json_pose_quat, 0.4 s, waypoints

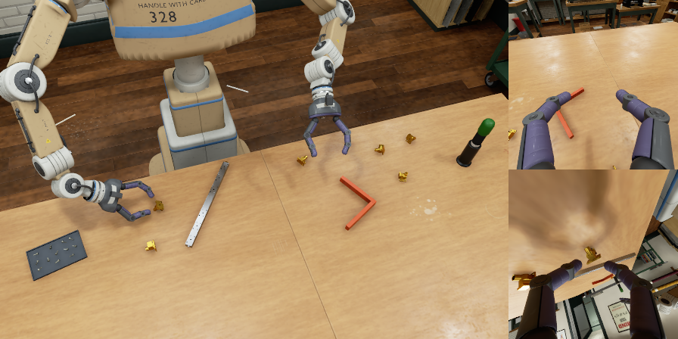R 433 -227 45, 2 74 -67, -83 39 41, 34, tips 0 -26 146, 0 25 147. L 499 298 187, 87 -16 -47, -18 -98 0, 70, tips 0 44 146, 0 -43 147. Base. Camera 1156 -126 1131, -56 17 -81, 29 96 1
{"right": {"position": [0.433, -0.227, 0.045], "rotation": [0.197, -0.424, 0.810, 0.353], "gripper": 0.034, "thumb": [0.000, -0.026, 0.146], "index": [0.000, 0.025, 0.147]}, "left": {"position": [0.499, 0.298, 0.187], "rotation": [0.045, 0.853, -0.078, 0.514], "gripper": 0.070, "thumb": [0.000, 0.044, 0.146], "index": [0.000, -0.043, 0.147]}, "base": [0.000, 0.000, 0.000]}

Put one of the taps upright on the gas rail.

{"right": {"position": [0.434, -0.230, 0.040], "rotation": [0.287, -0.612, 0.669, 0.309], "gripper": 0.033, "thumb": [0.000, -0.025, 0.146]}, "base": [0.000, 0.000, 0.001]}
